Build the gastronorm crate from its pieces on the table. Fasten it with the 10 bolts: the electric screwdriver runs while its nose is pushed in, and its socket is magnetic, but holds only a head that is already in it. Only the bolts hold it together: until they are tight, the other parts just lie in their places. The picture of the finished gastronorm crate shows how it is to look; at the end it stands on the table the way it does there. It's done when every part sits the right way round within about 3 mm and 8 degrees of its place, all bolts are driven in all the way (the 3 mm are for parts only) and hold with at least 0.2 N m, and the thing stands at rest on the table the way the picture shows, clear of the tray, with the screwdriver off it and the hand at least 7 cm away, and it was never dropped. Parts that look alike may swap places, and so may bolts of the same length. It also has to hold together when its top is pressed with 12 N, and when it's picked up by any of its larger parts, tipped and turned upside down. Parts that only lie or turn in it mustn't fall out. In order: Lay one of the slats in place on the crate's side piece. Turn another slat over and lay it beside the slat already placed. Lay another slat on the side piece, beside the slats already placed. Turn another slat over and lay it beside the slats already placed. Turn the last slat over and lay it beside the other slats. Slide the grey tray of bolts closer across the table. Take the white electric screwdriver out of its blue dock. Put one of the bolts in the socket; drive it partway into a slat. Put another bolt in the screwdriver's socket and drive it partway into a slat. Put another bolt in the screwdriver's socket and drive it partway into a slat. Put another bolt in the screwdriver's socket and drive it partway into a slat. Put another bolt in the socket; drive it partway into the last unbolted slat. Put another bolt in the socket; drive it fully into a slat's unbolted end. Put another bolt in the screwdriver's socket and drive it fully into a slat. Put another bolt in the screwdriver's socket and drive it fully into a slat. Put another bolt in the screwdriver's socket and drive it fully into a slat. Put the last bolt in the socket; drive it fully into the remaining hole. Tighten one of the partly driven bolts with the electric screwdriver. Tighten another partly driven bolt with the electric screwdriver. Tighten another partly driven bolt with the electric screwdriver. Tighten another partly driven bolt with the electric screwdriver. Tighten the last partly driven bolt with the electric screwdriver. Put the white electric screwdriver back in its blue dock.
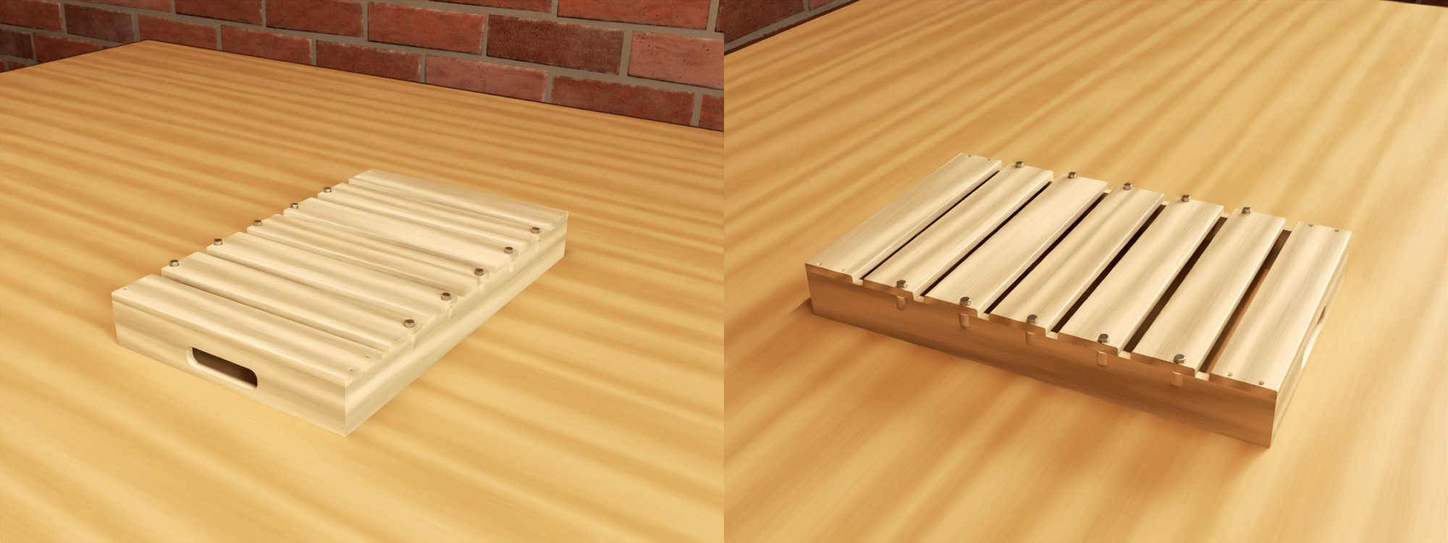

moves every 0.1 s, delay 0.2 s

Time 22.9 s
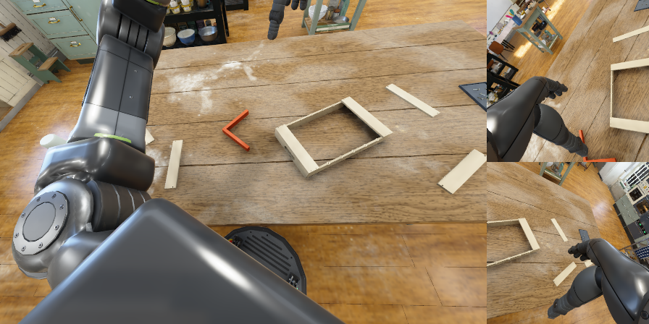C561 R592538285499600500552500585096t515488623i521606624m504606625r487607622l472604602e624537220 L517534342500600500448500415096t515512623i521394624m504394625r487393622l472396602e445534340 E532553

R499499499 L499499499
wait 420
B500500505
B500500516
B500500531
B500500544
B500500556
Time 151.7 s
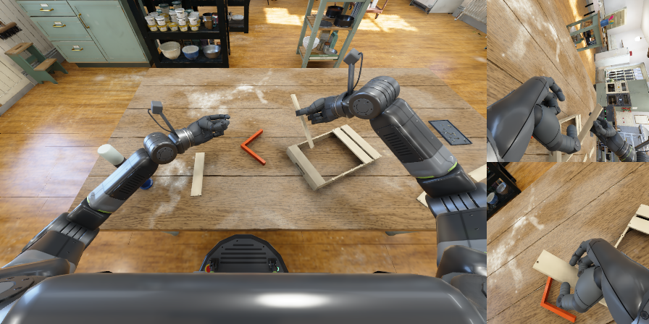C559 R545597358425561524559546567020t516523607i517571607m506545563r490543556l478542551e613584274 L487592346598486510502453412030t515484607i516422607m506456574r490460566l478461560e390607263 E500553

R525509498496507482500
R527511496496507482500
R530514495496506482500
R532516495497506482500t501508498
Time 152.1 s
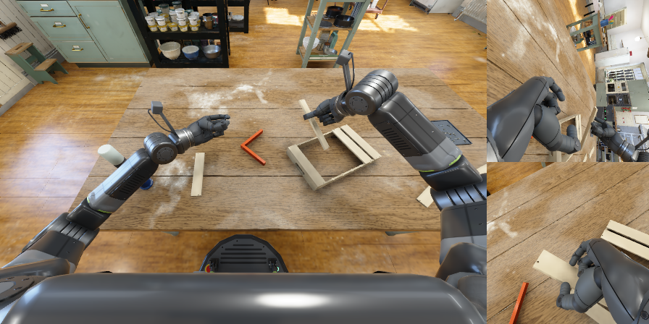C559 R556601358445579526574533558020t516523607i517571607m506545563r490543556l478542551e614581276 L487592346598486510502453412030t515484607i516422607m506456574r490460566l478461560e390607263 E500553

R533518495497506482500
R534520494497506482500
R536521494497506481500
R539523494498505481500
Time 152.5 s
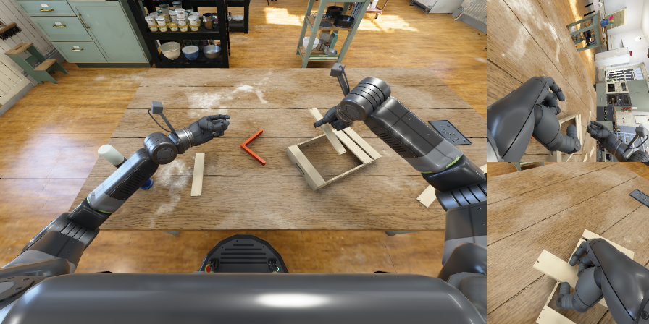C559 R570609356469592525585515550019t516523607i517570607m506545563r490543556l478542551e615580274 L487592346598486510502453412030t515484607i516422607m506456574r490460566l478461560e390607263 E500553

R538525495498505483500e506499492
R536525495499504484500
R529524496499504487500
R520522497499502491500
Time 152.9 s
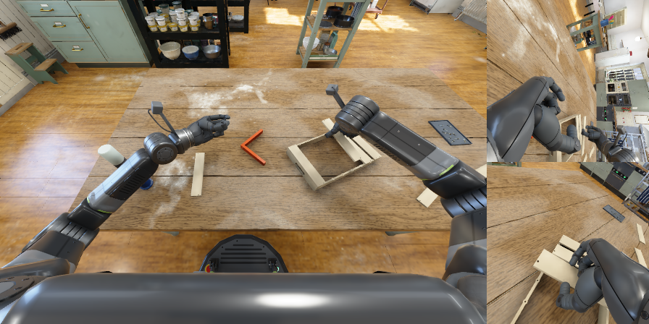C559 R587620354494597523590495543019t516523607i517570607m506545563r490543556l478542551e617580271 L487592346598486510502453412030t515484607i516422607m506456574r490460566l478461560e390608263 E500553

R510516499500501495500
R504509499500501498500
R499503499
hold
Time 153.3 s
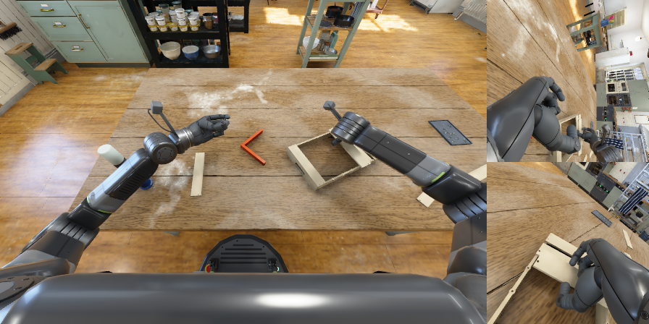C559 R595628354506597522590485541019t516523607i517570607m506545563r490543556l478542551e617582269 L487592346598486510502453412030t515484607i516422607m506456574r490460566l478461560e390607263 E500553

R499499500
hold
hold
hold
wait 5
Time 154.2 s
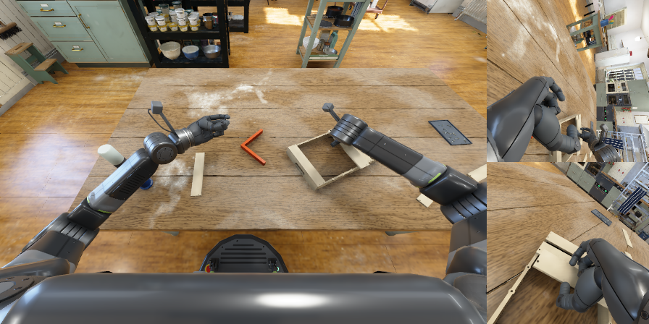C559 R595629354506597522590485540019t516523607i517570607m506545563r490543556l478542551e617582270 L487592346598486510502453412030t515484607i516422607m506456574r490460566l478461560e390607263 E500553

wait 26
R499500500499500499500
R499502501498500498500
R499504501497500498500
R499505501497500498500
R499506501497500498500
R499506501497500498500
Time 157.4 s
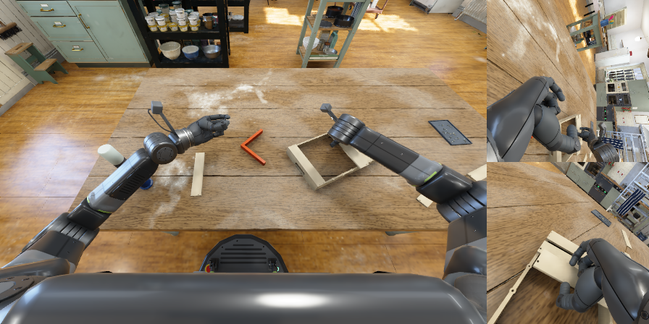C559 R595630354508598519590485541019t516523607i517570607m506545563r490543556l478542551e615583271 L487592346598486510502453412030t515484607i516422607m506456574r490460566l478461560e390607263 E500553

R499505501
R499504501499500499500
R499504500
hold
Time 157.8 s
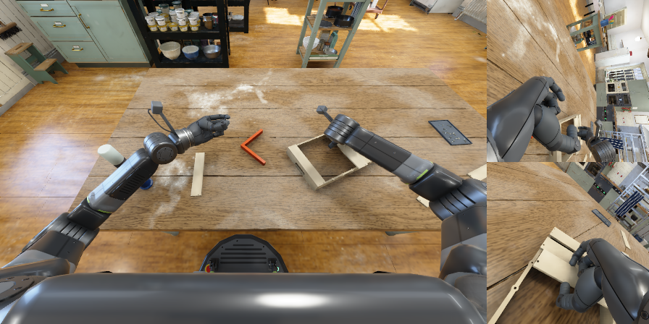C559 R595633355510598516590484541019t516523607i517570607m506545563r490543556l478542551e614584273 L487592346598486510502453412030t515484607i516422607m506456574r490460566l478461560e390607263 E500553

R500500499
R500500499
Rt500507498i501493497
Rt500503499i500497499
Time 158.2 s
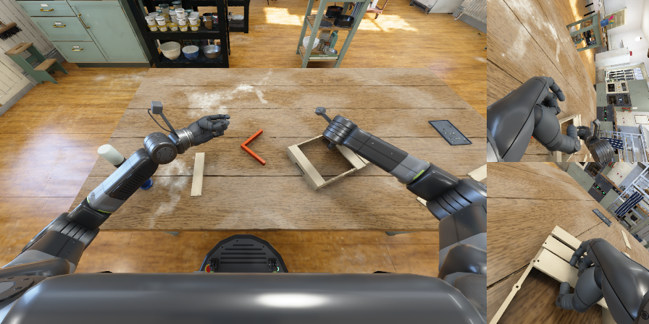C559 R595634355510598515590484542019t516524607i517570607m506545563r490543556l478542551e614585273 L487592346598486510502453412030t515484607i516422607m506456574r490460566l478461560e390607263 E500553

Rt500499500i500501500
hold
Rt500498501i500502500
Rt500498500
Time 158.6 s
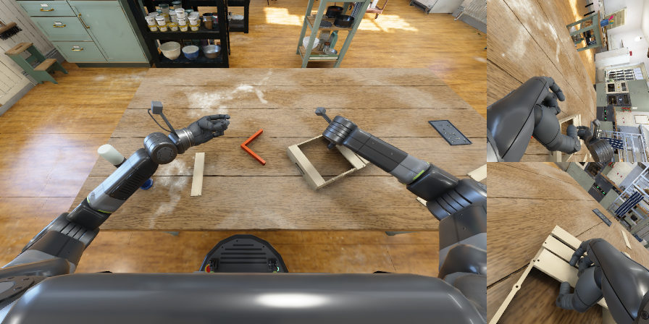C559 R595634355510598515590484542020t516523606i517571607m506545563r490543556l478542551e614585273 L487592346598486510502453412030t515484607i516422607m506456574r490460566l478461560e390607263 E500553

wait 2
Rt500499500m500500501r500500501
Rt499497500i499503500
Ri499504500
Rl500500501
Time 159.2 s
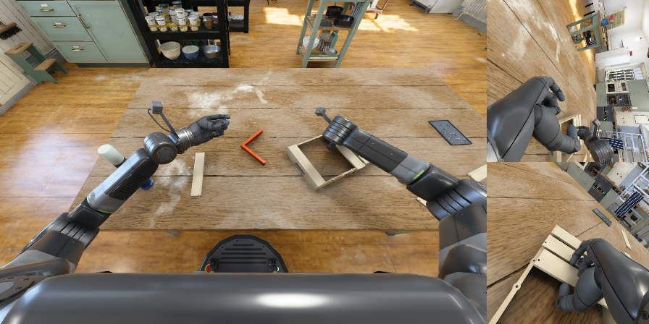C559 R595634355510598515590484542024t516520607i517573607m506545563r490543557l478542551e614585273 L487592346598486510502453412030t515484607i516422607m506456574r490460566l478461560e390607263 E500553

Rm500499501r500499501l500499501
R499497499
R499495499m500500501
R500489499m500500503r500499502l500499502
R501482499t501499500m500500506r500499505l500499504
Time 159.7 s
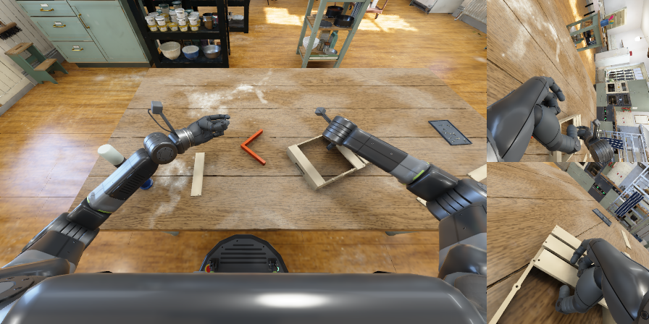C559 R595634355510598515590484542027t515518607i516576607m506544564r490542558l479541552e614585273 L487592346598486510502453412030t515484607i516422607m506456574r490460566l478461560e390607263 E500553

R501473500m500500506r500499506l500499505
R500467500t500499500i500501500m500500506r500499505l500499505e504486504
R499463499t500499500m500500504r500500504
R500462498
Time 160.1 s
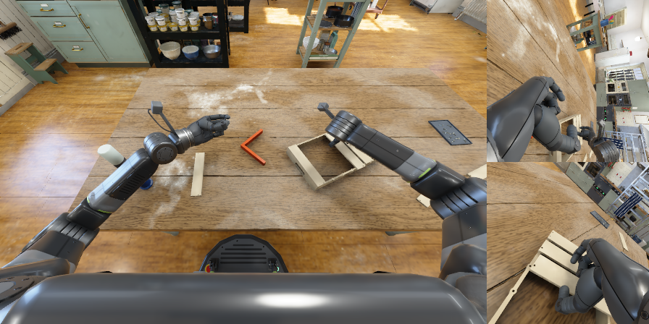C559 R595626355510598516590484542028t516517607i516576607m506544570r490541563l479540556e615581274 L487592346598486510502453412030t515484607i516422607m506456574r490460566l478461560e390607263 E500553

R499469499t500499500i500501500m500500502l500500501
R499480500
R499489500
hold
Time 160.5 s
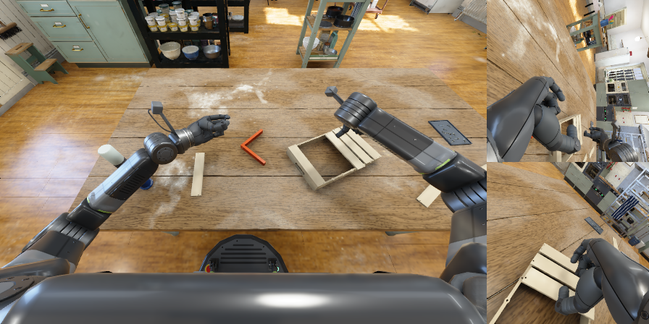C559 R595613355510598516590484542029t516517607i516578607m506544574r490541566l479539559e616577275 L487592346598486510502453412030t515484607i516422607m506456574r490460566l478461560e390607263 E500553

hold
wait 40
Ri500499501
Rt500504499i499496508
Rt501517491i500482516
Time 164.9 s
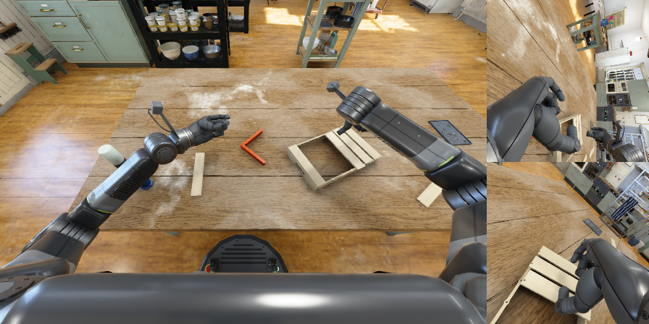C559 R595612355510598515590484542030t516516607i516578607m506544574r490541566l479539559e616577275 L487592346598486510502453412030t515484607i516422607m506456574r490460566l478461560e390607263 E500553

Rt503524481i501474516
Rt503523476i502476509
Rt503512483i502483500l499500500
Rt502505491i501492498
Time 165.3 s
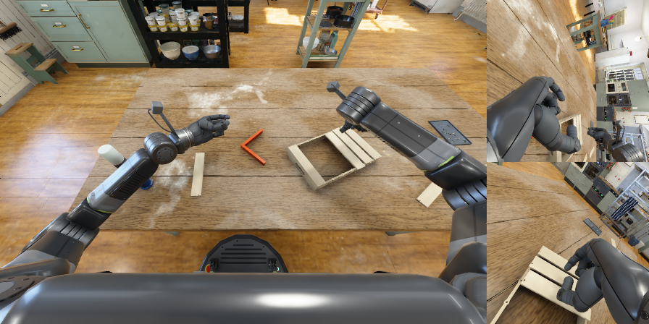C559 R595612355510598515590484542000t519539591i516557627m506544574r490541566l479539559e616577275 L487592346598486510502453412030t515484607i516422607m506456574r490460566l478461560e390607263 E500553

Rt502501496i500496499
hold
hold
hold
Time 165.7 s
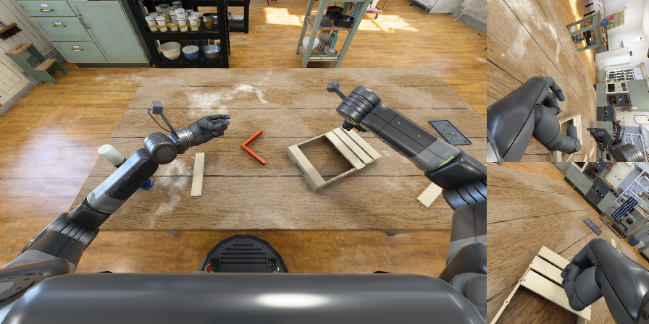C559 R595612355510598515590484542000t521544581i517548625m506544574r490541566l478539559e616577275 L487592346598486510502453412030t515484607i516422607m506456574r490460566l478461560e390607263 E500553

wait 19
R501500496499499500500
R503502492498497501500
R508504483497493502500
R512506474496489503500
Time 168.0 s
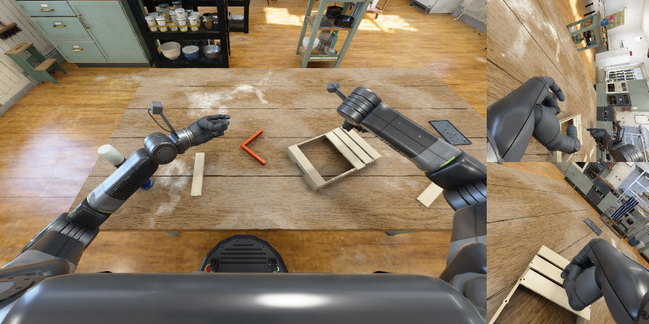C559 R595612353510599514589485543000t521544581i517548625m506544574r490541566l478539559e617576274 L487592346598486510502453412030t515484607i516422607m506456574r490460566l478461560e390607263 E500553

R515509466494486504500
R516512461493484504500
R516515460493483503500
R515516462494483502500
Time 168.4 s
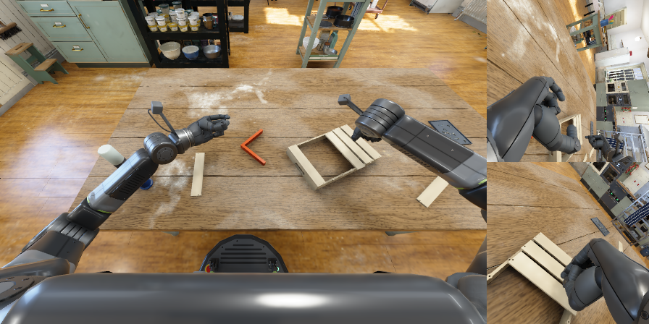C559 R601616341503600508580493560000t521544581i517548625m506544574r490541566l478539559e627571258 L487592346598486510502453412030t515484607i516422607m506456574r490460566l478461560e390607263 E500553

R512517470495486502500
R508517479496490502500
R504516488497494501500
R502514495499497500500
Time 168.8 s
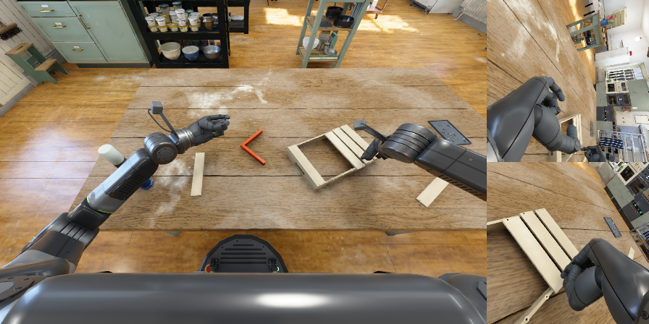C558 R608621326499600501565500576000t521544581i517548625m506544574r490541566l478539559e635558242 L489589343598486511503453412030t515484607i516422607m506456574r490460566l478461560e392604258 E500553

R501509499
R499505500
R499501500
hold
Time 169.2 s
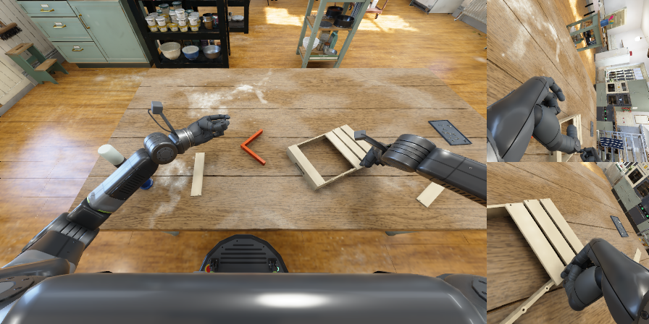C559 R606628327499600500564501577000t521544581i517548625m506544574r490541566l478539559e632560243 L487592346598486510502453412030t515484607i516422607m506456574r490460566l478461560e389607263 E500553

hold
hold
hold
hold
R499499500
R499500500
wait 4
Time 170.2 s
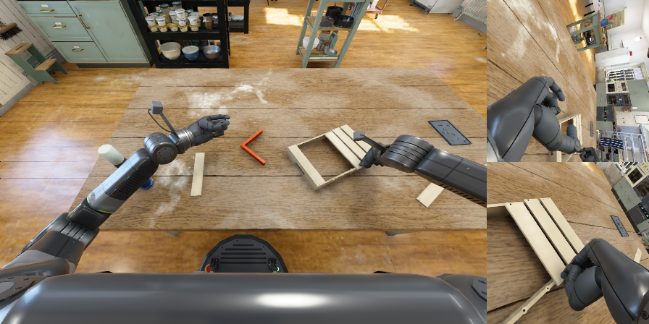C559 R606629327499600500564500577000t521544581i517548625m506544574r490541566l478539559e632561243 L487592346598486510502453412030t515484607i516422607m506456574r490460566l478461560e390607263 E500553

hold
R499499501
R499500502
R500500503
R500499503
R499499503
R499499503i500502501
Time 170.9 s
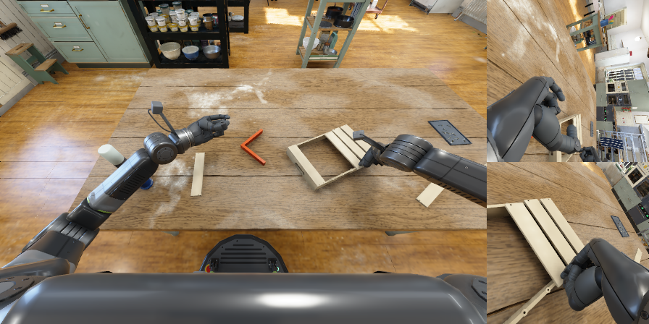C559 R606629328499600500564501577000t521544581i517547624m506544574r490541566l478539559e632561243 L487592346598486510502453412030t515484607i516422607m506456574r490460566l478461560e390607263 E500553

R499500503
R499500503
hold
hold
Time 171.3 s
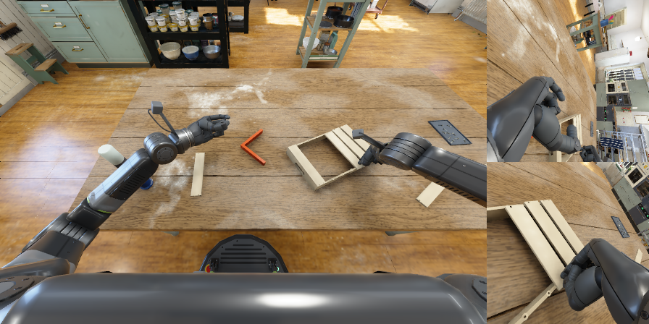C559 R606629329499600500564500576000t521544581i518547624m506544574r490541566l478539559e632562244 L487592346598486510502453412030t515484607i516422607m506456574r490460566l478461560e390607263 E500553

hold
R499499500i499502501
hold
Re499508497
R500498500
R500497500
R499489500i500499500
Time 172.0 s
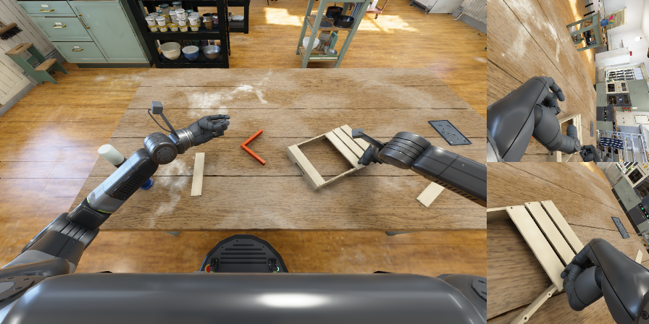C559 R606629330499600500564500577000t521544581i517548625m506544574r490541566l478539559e631564244 L487592346598486510502453412030t515484607i516422607m506456574r490460566l478461560e390607263 E500553

R498477500i500499500
R499470500
R499470500
R499479500
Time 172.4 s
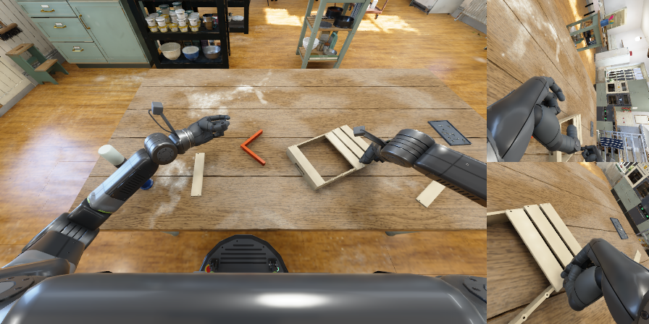C558 R608621331499600500564500577000t521544581i517548625m506544574r490541566l478539559e634560245 L488590347598486511503453412030t515484607i516422607m506456574r490460566l478461560e391605263 E500553

R499489500
hold
hold
hold
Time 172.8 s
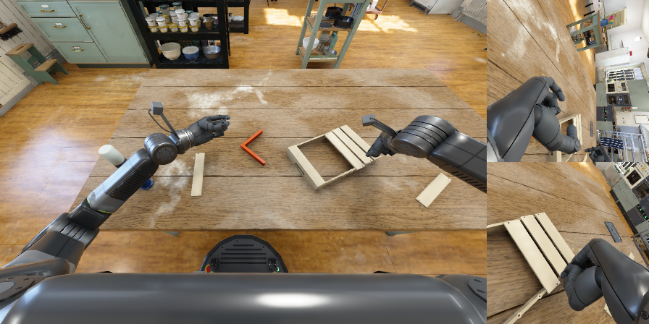C558 R607616330499600500564500577000t521544581i517548624m506544574r490541566l478539559e633560244 L488591347598486511503453412030t515484607i516422607m506456574r490460566l478461560e391607263 E500553

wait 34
R499502499
R500507497
R500515495
R500522494
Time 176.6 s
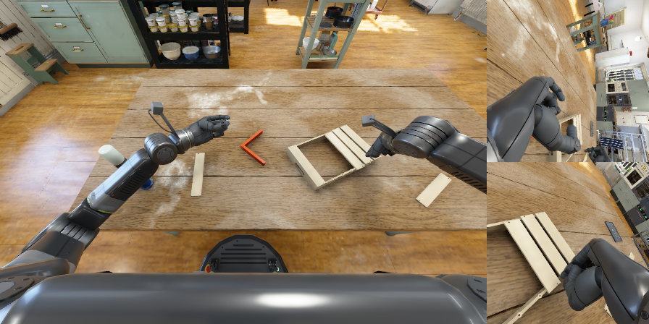C558 R607617330499600500564501577000t521544581i517548624m506544574r490541566l478539559e633560243 L487591346598486511503453412030t515484607i516422607m506456574r490460566l478461560e390607263 E500553

R500524495
R500519498
R500512500
R499506500
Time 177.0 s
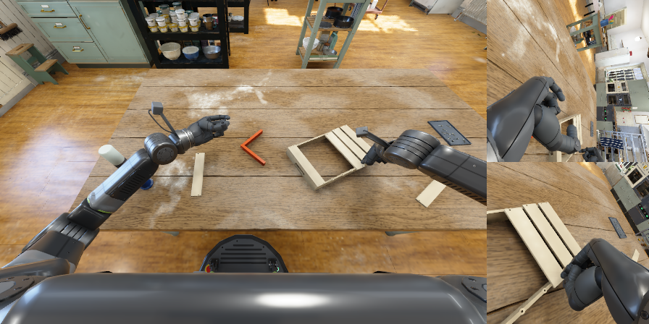C558 R607626328499600500564501577000t521544581i517548624m506544574r490541566l478539559e633562243 L487591346598486511503453412030t515484607i516422607m506456574r490460566l478461560e390607263 E500553

R498502500
hold
R499499500
hold
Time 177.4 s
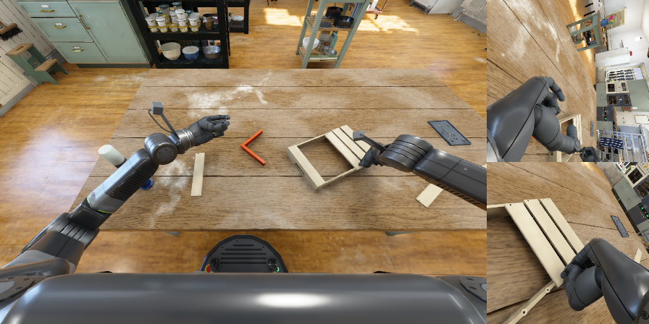C558 R607628328499600500564500577000t521544581i517548624m506544574r490541566l478539559e633563243 L487591346598486511503453412030t515484607i516422607m506456574r490460566l478461560e390607263 E500553

hold
hold
hold
hold
R499500500
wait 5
R499499501i500501500
R499499502
R499500503
R499499504i500500501
R499499504
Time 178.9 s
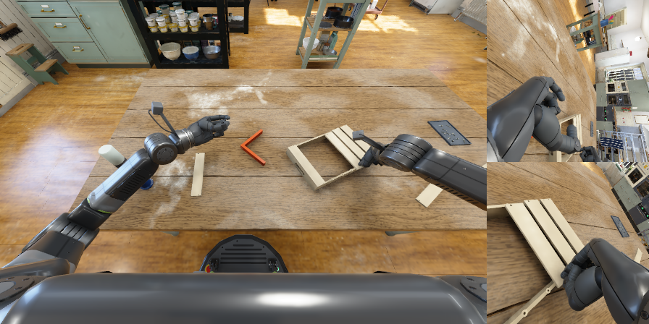C558 R607628329499600500564501577000t521544581i517547624m506544574r490541566l478539559e633563244 L487591346598486511503453412030t515484607i516422607m506456574r490460566l478461560e391607263 E500553

R500499504
Ri500501500
R499499502
hold
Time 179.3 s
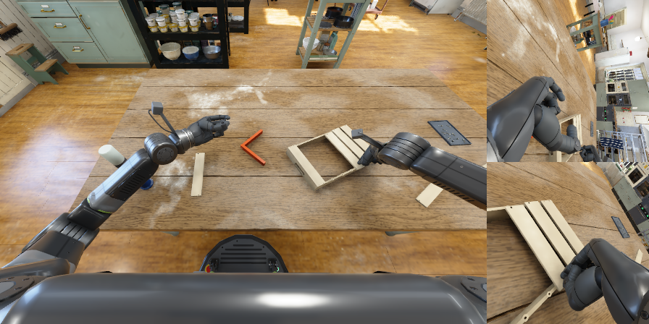C558 R607629330499600500564501577000t521544581i518546624m506544574r490541566l478539559e632564244 L487591346598486511503453412030t515484607i516422607m506456574r490460566l478461560e391607263 E500553

Ri499502501
hold
Rt500501500
hold
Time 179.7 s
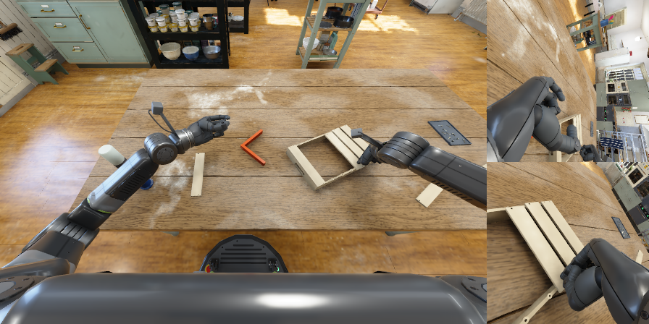C558 R607629331499600500564501577000t521543580i517546624m506544574r490541566l478539559e632565245 L487591346598486511503453412030t515484607i516422607m506456574r490460566l478461560e390607263 E500553

hold
R499497500
R499492500
R499481500
R499472500
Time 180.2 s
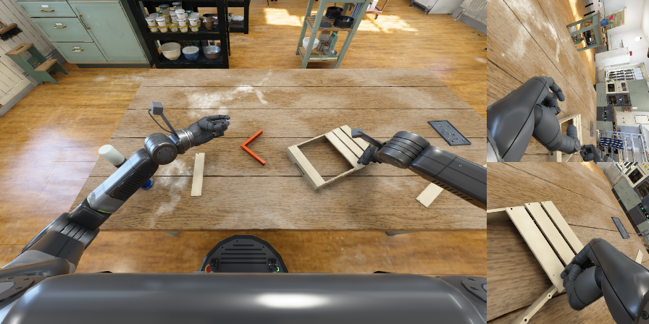C558 R607627331499600500564501577000t521544580i517548624m506544574r490541566l478539559e632564245 L487591346598486511503453412030t515484607i516422607m506456574r490460566l478461560e391607263 E500553

R499471500
R500476500
R500486500
hold
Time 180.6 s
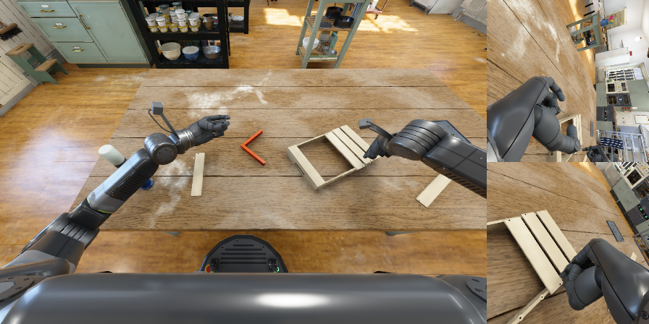C558 R607617331499600500564500577000t521544580i517548624m506544574r490541566l478539559e633561244 L487591346598486511503453412030t515484607i516422607m506456574r490460566l478461560e391607263 E500553

hold
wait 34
R499500499
R500506497
R500513494500500499500
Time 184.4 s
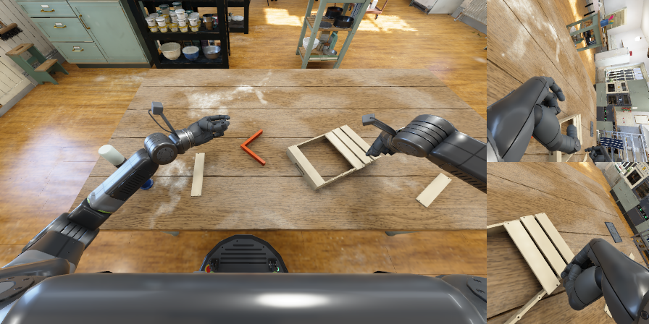C558 R607616331499600500564500577000t521544580i517548624m506544574r490541566l478539559e633561244 L487591346598486511503453412030t515484607i516422607m506456574r490460566l478461560e390607263 E500553

R501520494
R500523494
R500520497
R499514499
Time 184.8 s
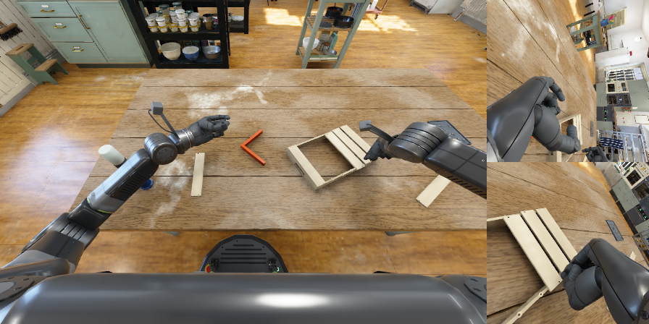C558 R608622329500600500564500577000t521544580i517548624m506544574r490541566l478539559e633561243 L487591346598486511503453412030t515484607i516422607m506456574r490460566l478461560e390607263 E500553

R499509500
R499504500
R499501500
hold
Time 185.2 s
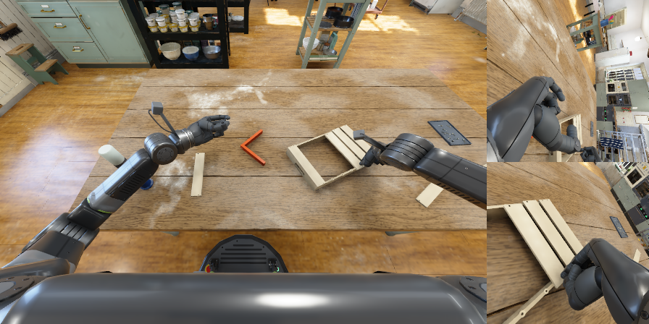C558 R608628328500600500564500577000t521544580i517548624m506544574r490541566l478539559e633563243 L487591346598486511503453412030t515484607i516422607m506456574r490460566l478461560e390607263 E500553

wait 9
R499499500
hold
R499499502
R499499503
R499499504
R499499504
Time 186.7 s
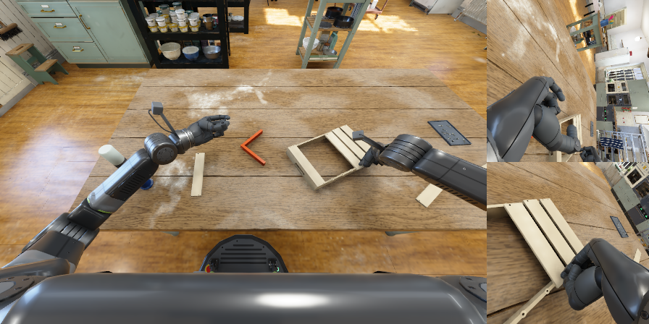C558 R607628329500600500564500577000t521544580i517548624m506544574r490541566l478539559e633564244 L487591346598486511503453412030t515484607i516422607m506456574r490460566l478461560e390607263 E500553

R498499504
hold
R499500501
hold
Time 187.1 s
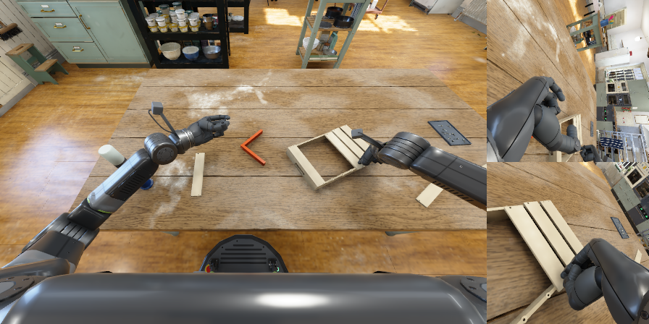C558 R607628331500600500564500577000t521544580i517548624m506544574r490541566l478539559e632565245 L487591346598486511503453412030t515484607i516422607m506456574r490460566l478461560e390607263 E500553

hold
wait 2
R499499500e498510498
R499497500
R500494500
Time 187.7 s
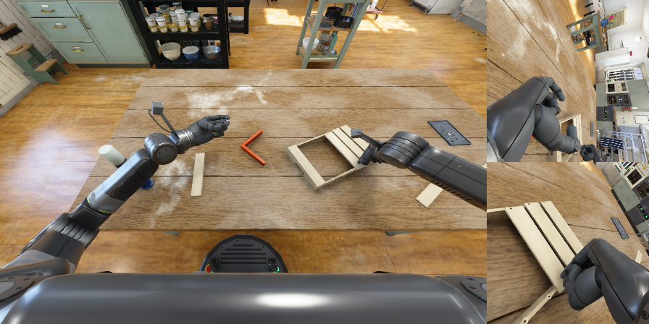C558 R607628331500600500564500577000t521544580i517547624m506544574r490541566l478539559e632566245 L487591346598486511503453412030t515484607i516422607m506456574r490460566l478461560e391607263 E500553

R500482500
R499473500
R498470500
R498475500
